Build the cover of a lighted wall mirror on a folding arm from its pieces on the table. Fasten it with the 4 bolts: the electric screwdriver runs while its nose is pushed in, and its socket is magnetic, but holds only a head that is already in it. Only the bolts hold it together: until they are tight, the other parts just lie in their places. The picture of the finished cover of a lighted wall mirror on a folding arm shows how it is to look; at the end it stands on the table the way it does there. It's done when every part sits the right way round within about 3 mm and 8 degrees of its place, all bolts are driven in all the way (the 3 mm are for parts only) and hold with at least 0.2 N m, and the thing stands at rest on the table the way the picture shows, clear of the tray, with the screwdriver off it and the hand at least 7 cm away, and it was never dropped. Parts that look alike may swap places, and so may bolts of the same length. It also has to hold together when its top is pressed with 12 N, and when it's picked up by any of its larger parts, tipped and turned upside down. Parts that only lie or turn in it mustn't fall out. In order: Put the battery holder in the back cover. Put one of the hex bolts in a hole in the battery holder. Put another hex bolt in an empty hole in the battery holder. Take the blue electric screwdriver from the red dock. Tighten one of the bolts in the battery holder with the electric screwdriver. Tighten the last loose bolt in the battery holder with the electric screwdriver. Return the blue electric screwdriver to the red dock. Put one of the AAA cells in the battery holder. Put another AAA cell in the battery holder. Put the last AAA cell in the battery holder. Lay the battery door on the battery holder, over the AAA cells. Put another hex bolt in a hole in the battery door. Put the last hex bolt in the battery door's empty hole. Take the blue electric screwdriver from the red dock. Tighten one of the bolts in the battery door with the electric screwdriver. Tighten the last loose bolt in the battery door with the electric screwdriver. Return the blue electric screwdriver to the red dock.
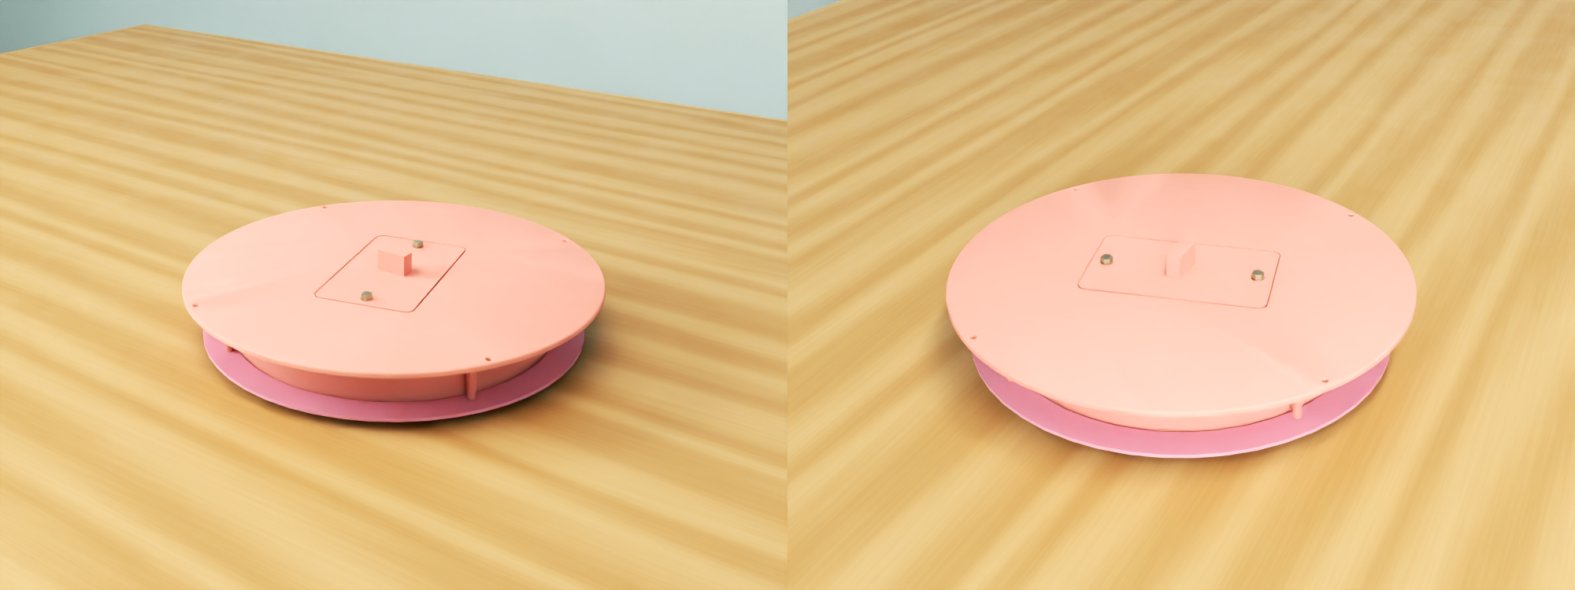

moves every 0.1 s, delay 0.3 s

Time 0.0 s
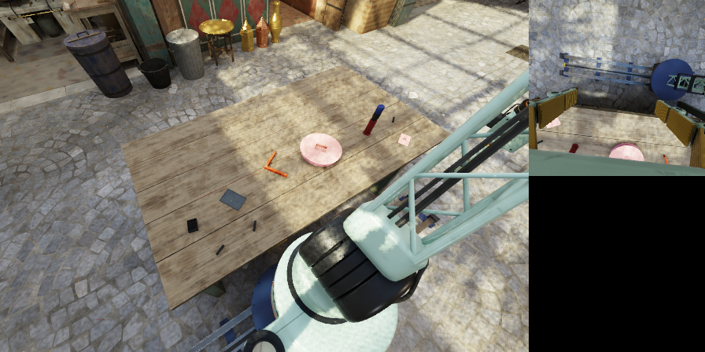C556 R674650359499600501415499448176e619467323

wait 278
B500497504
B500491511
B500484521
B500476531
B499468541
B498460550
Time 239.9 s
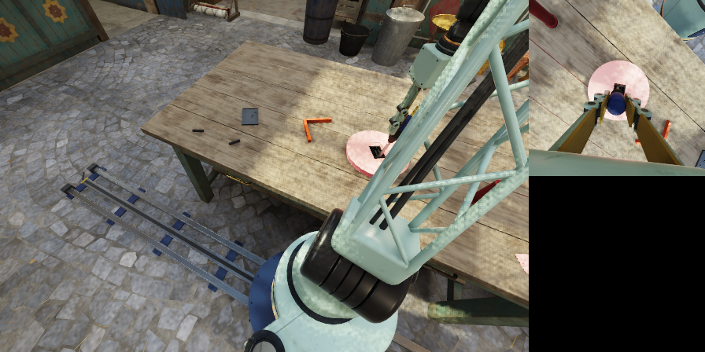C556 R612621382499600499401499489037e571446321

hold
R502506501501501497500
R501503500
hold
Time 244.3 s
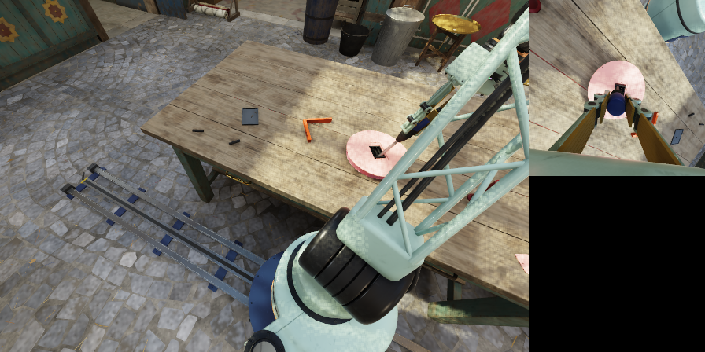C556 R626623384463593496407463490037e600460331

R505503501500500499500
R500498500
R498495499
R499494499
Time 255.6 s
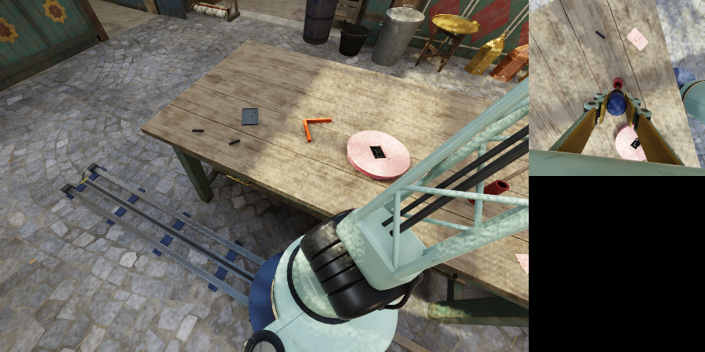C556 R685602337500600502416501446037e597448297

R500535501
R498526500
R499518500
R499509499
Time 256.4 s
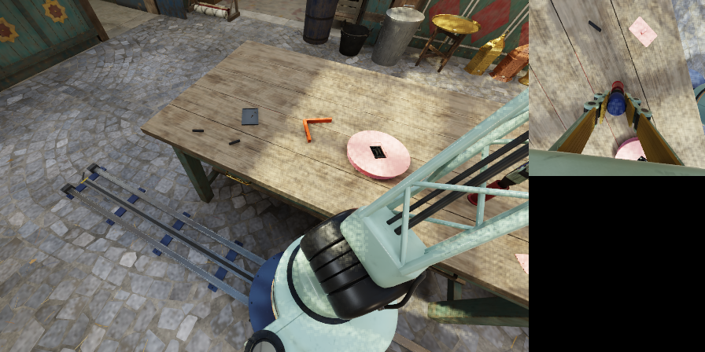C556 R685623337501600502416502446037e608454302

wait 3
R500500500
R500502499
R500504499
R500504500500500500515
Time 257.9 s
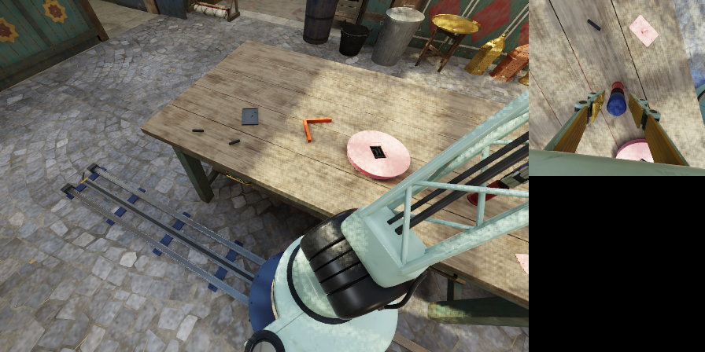C556 R686625337500600502416502446062e610455302

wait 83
R500497500
R499493501
R500485501
R500478500
R501469499
R501462499499501501497
R501457499498502502500
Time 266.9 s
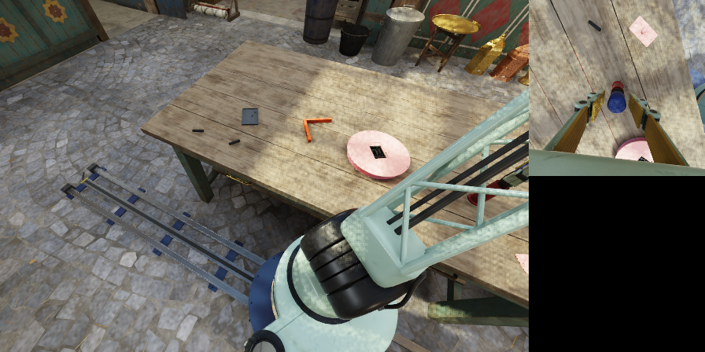C556 R686620337501600502416502446062e606453301

R500455500498502504492
R501454499497504506500
R504453497496505508494
R510459494494506510500
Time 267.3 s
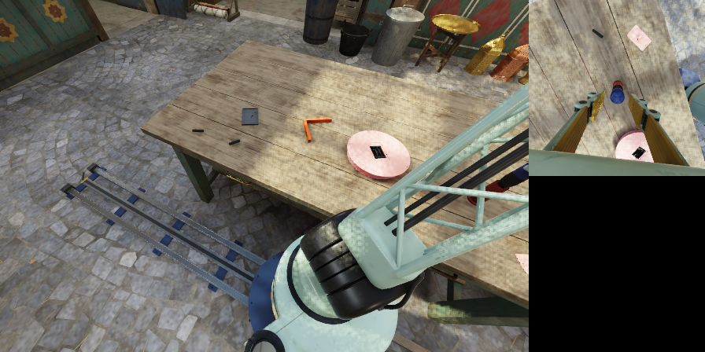C556 R686602336499600501415500447054e598449297

R514468491494507512494
R519486489494507513500
R521502486494507513494
R522520487495507512500
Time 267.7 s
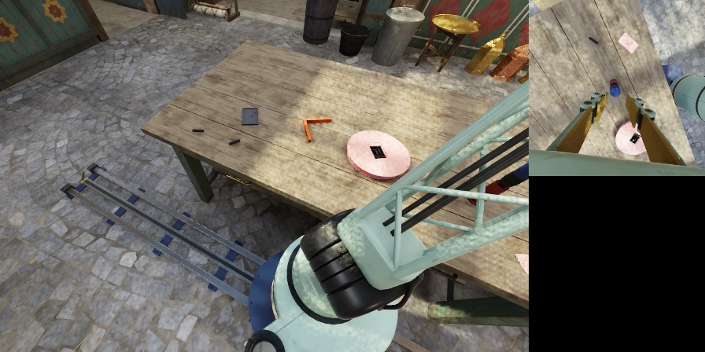C556 R688585335490599496412489454043e601450297

R522534487495508512494
R519544488495507512500
R516550491495507512494
R512551492496507511500
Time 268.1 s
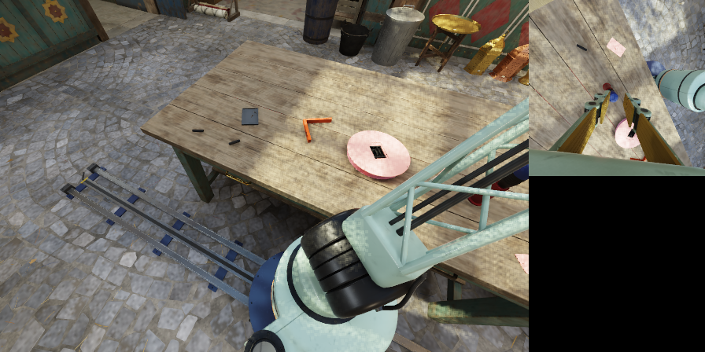C556 R697587330473596491411472465031e621461301

R511552493497507511495
R510552493497507511500
R509552495497507511497
R507551496498507511500
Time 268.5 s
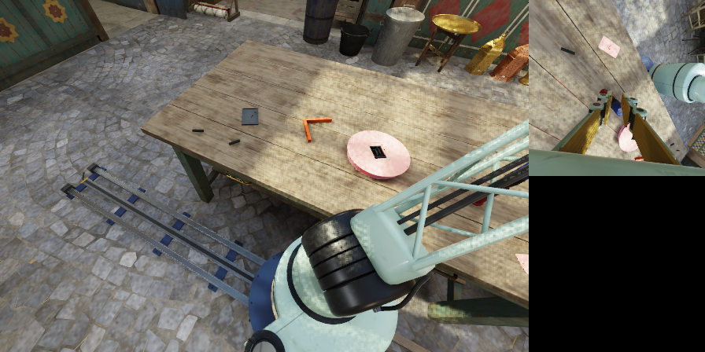C556 R703607326456589489414455476019e643478304

R506551497499507510500
R505551497499507510500
R503549497499507510500
R502543498499506509500
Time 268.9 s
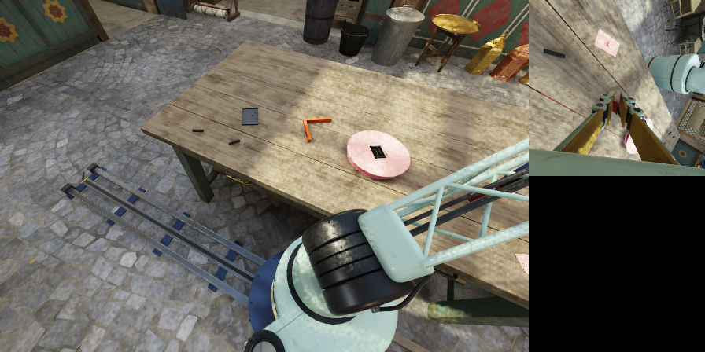C556 R706628324441580491421440486015e663500305

R501534499500505507500
R501524500500504504500
R500516499500503503500
R500508500
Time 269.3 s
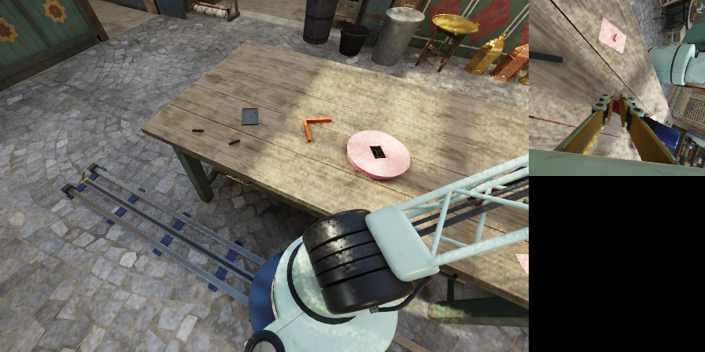C556 R708647323429570495430429495015e676520305

hold
hold
hold
hold
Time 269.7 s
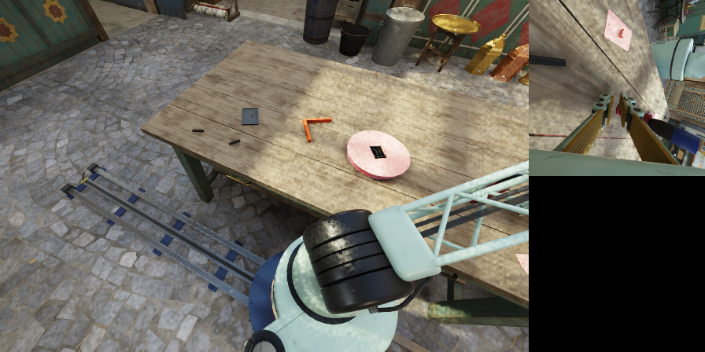C556 R708653323426567497433426497015e679525304

hold
hold
hold
hold
hold
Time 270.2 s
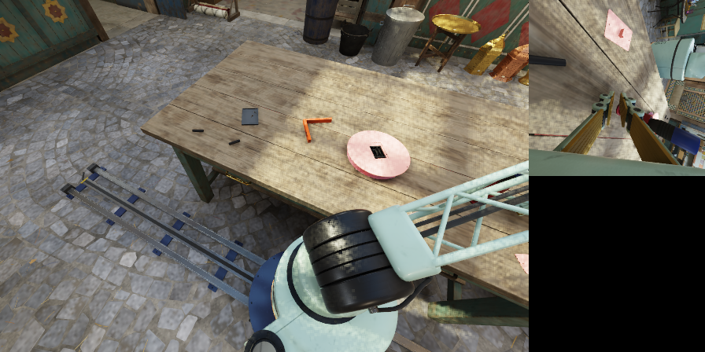C556 R708653323426567497433426497015e679525304

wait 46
R502498500500500498500
R503495499500500496500
R507489497501499492500
R513486495501499487500
R520483493501499482500
R527484491501499478500
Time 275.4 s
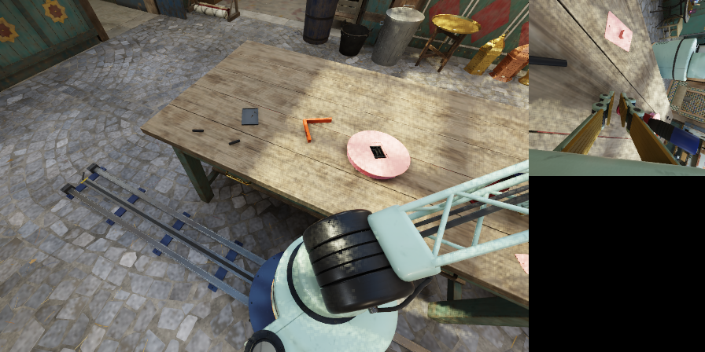C556 R709651323430571497429430496015e676520303

R532490489501498475500
R535498488501498473500
R535507489501498472500
R533513490502498473500
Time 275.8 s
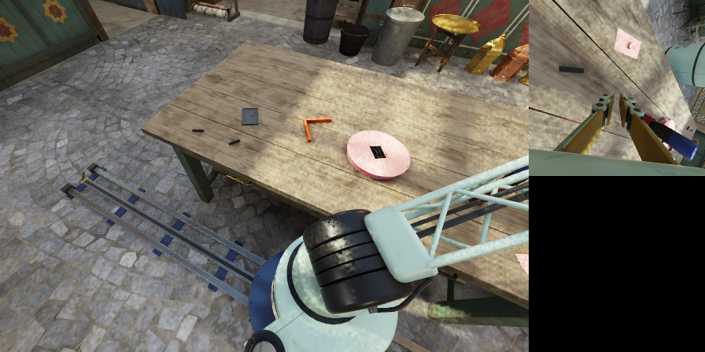C556 R720645319452588498413452494015e667503300

R527516493502498476500
R521516494501498480500
R514513496500499485500
R509510497500499489500
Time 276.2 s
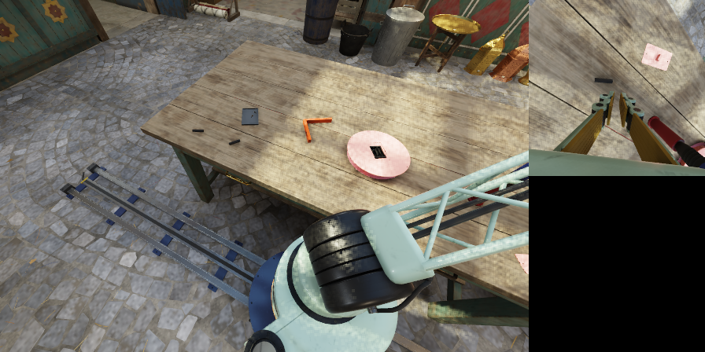C556 R733650315483599500402483490015e658492297

R504505498
R500501499500500497500
hold
hold
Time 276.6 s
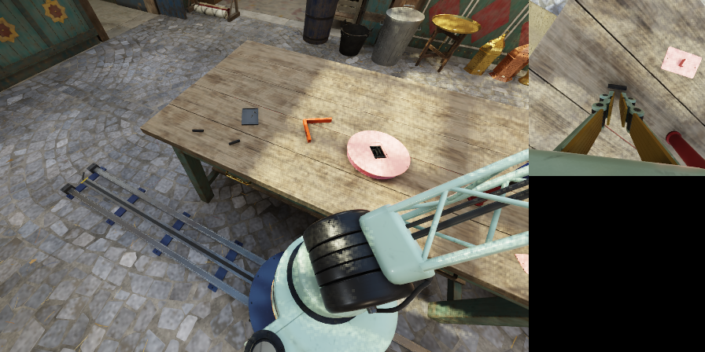C556 R737654314498600501401498489015e656488296

R500501500
hold
hold
hold
hold
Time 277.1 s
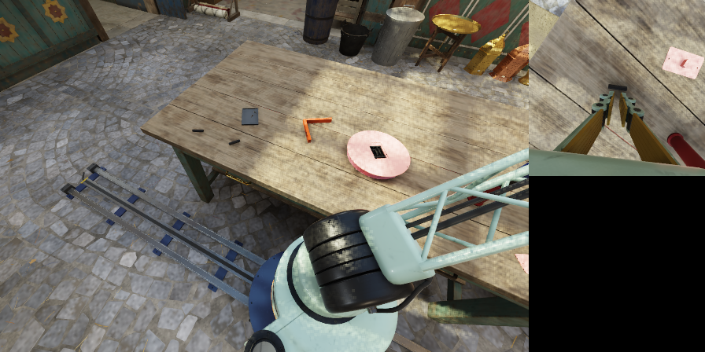C556 R737655314499600501401499489015e655488296

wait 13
R500500499
R501501496
R502503492
R502505491
R501506492
R500505495
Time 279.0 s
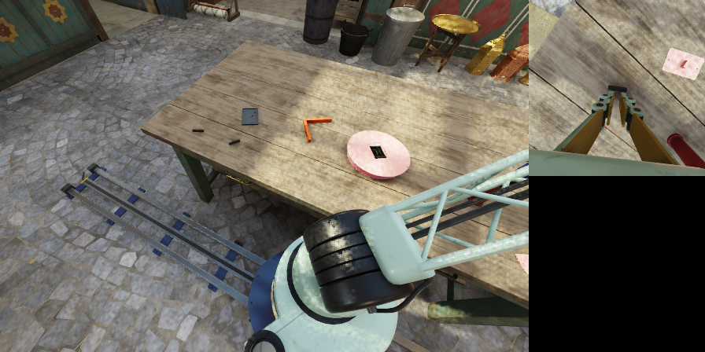C556 R737655312499600501401499489015e656488295

R500504498
hold
hold
hold
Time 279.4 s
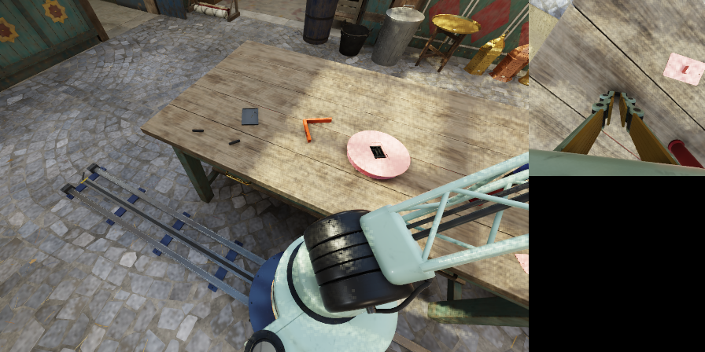C556 R738657310499600501401499489014e657489294

hold
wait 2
R500502499
R500502498
R500502495
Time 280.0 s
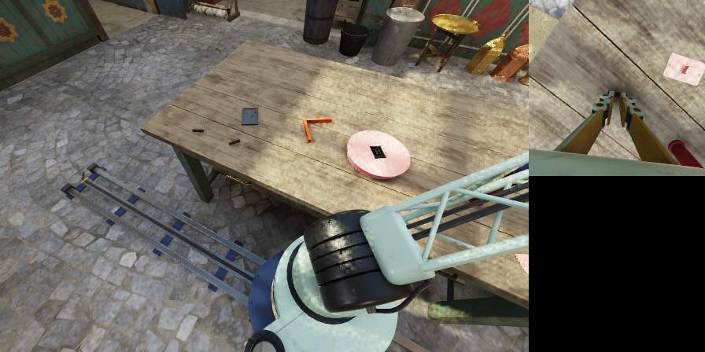C556 R738657310499600501401499489014e656489294

R500501492
R501501490
R501501489
R501501489
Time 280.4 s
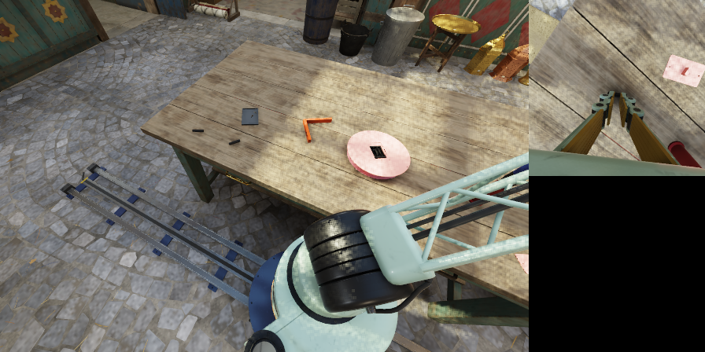C556 R738657308499600501401499489015e657489293

R501501489
R501501492
R500501494
R500501497
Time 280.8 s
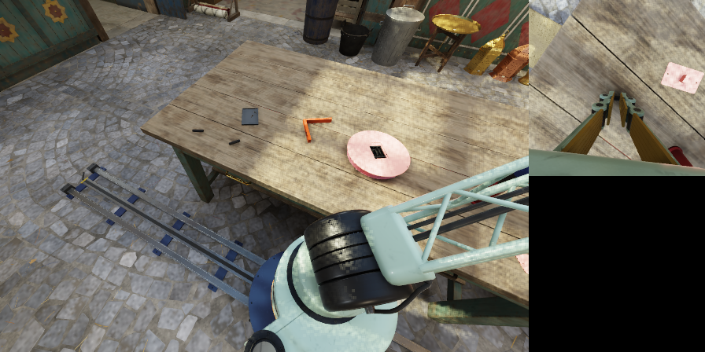C556 R738657303499600501401499489015e657489290

hold
hold
hold
R500499501
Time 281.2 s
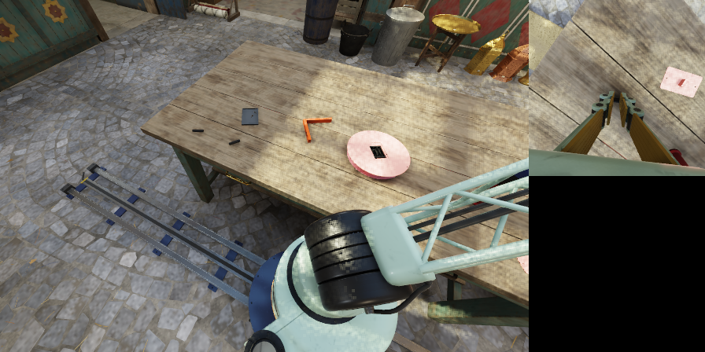C556 R739657302499600501401499489015e657489289

R500497502
R499495508
R499494516
R499496519
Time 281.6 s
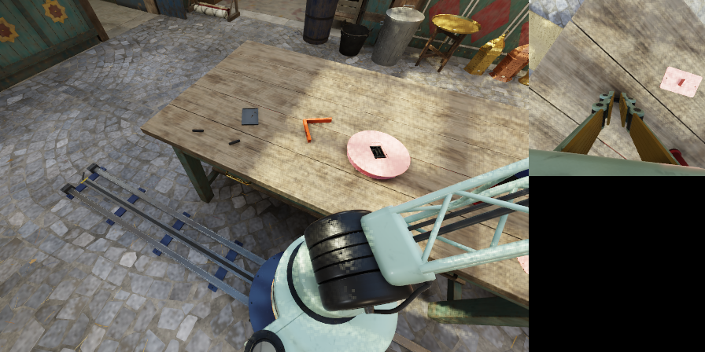C556 R738656302499600501401499489015e657488289

R500498516
R500499509
hold
hold
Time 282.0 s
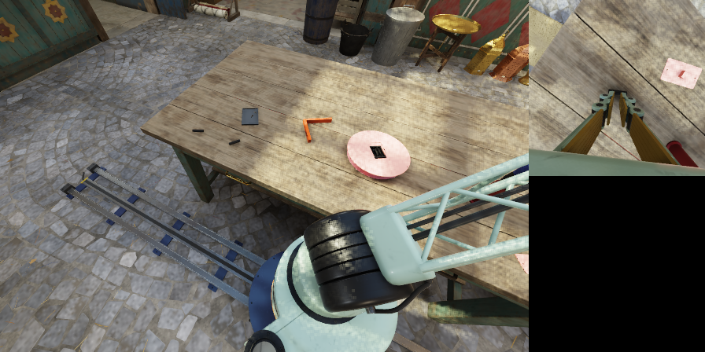C556 R738655309499600500401499489015e656488293

hold
hold
hold
hold
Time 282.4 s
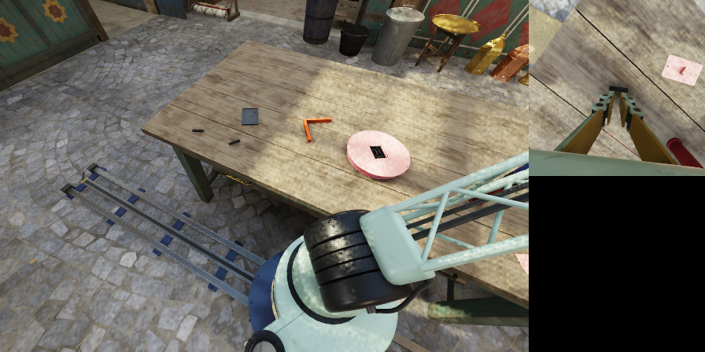C556 R738654309499600501401499489015e656488293

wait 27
R499499500
R498497501500500501500
R495494502500500504500
R490493503499500508500
R484493505499500513500
R477493507498500518500
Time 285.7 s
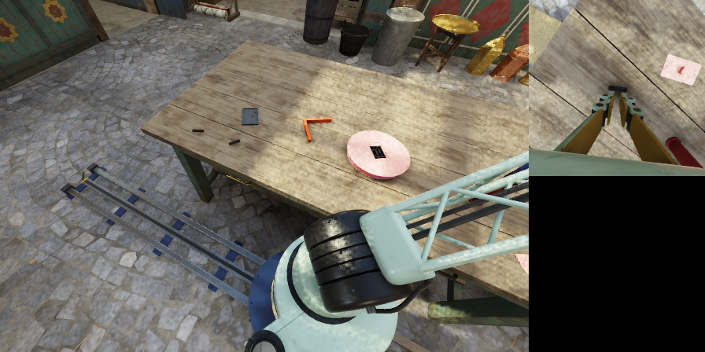C556 R737653310497600501401497489015e655488293

R471496508498500523500
R465499509497500528500
R463503509497500530500
R465505509497500531500
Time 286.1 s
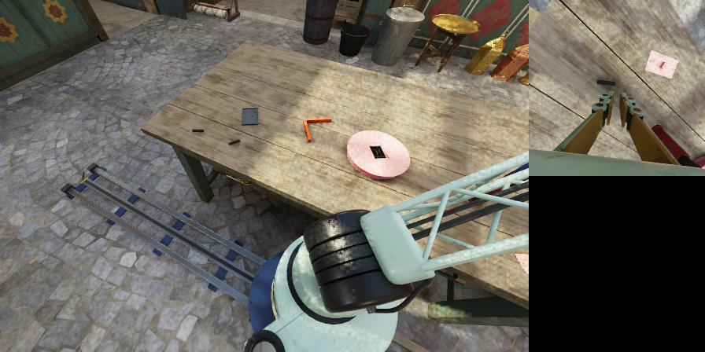C556 R726650313471596498405471490015e660493296

R470505507498500528500
R475507506498500524500
R481504504499500518500
R487504503499500513500
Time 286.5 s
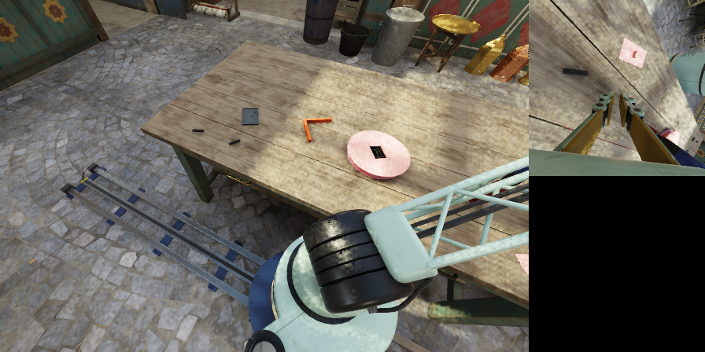C556 R713651316438578494422438491015e672511301

R493503500499501509500
R497501500
hold
hold
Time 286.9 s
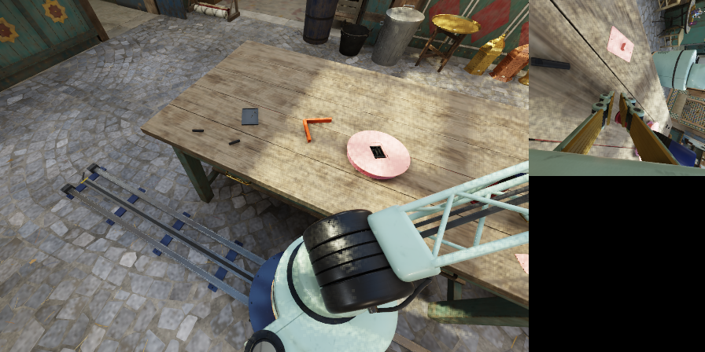C556 R709652317427568493432427493015e678522303

hold
hold
hold
hold
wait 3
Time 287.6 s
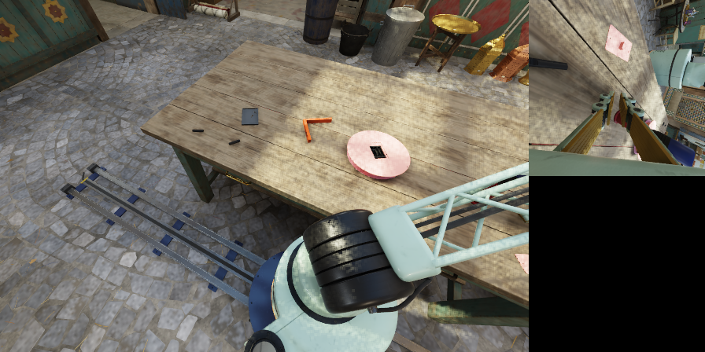C556 R708652317426567493433426493015e679524303

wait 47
R502497499501500497500
R506493498501500493500
R512485496501500488500
R520483494501500482500
R530483491502500476500
R537488490503500471500
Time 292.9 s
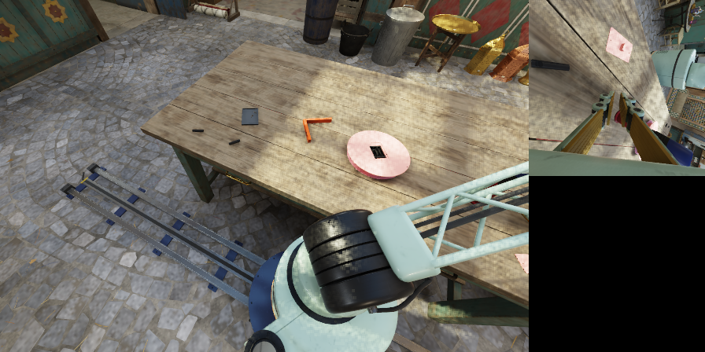C556 R711650316432573494427432492015e675517301

R541498490503501469500
R540507491503501468500
R535516493502500471500
R526518495501500475500
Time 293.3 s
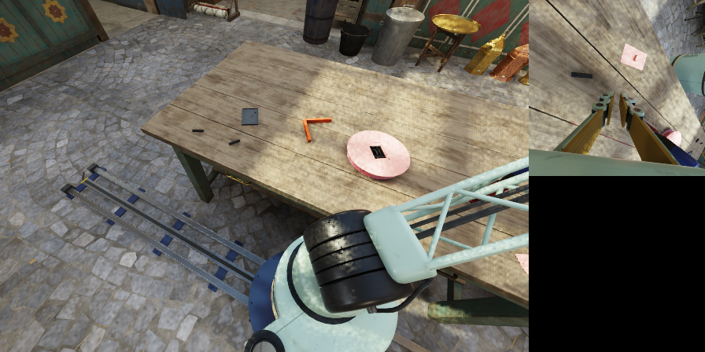C556 R725645313462592498408462491015e664498296

R518517497501500481500
R510512498501500487500
R505506499
hold
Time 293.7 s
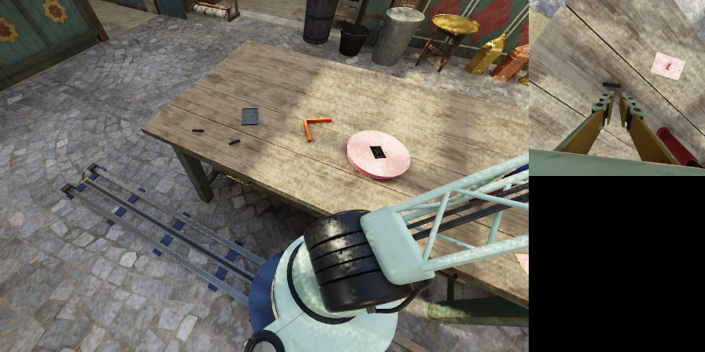C556 R737653310494600501401494491015e657489294

hold
R499500501500500499500
hold
hold
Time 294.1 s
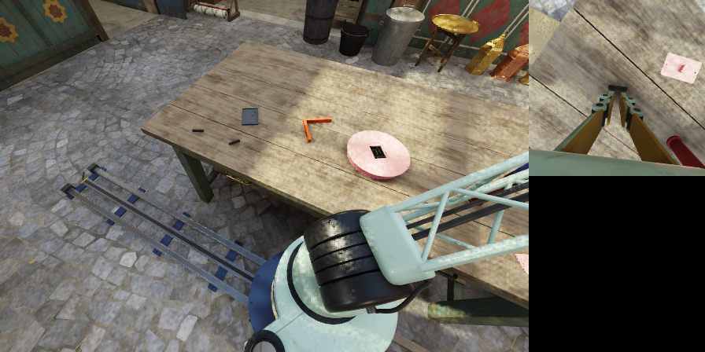C556 R738654310498600501400499490015e655488293

hold
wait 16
R500501497
R501502493
R502503490
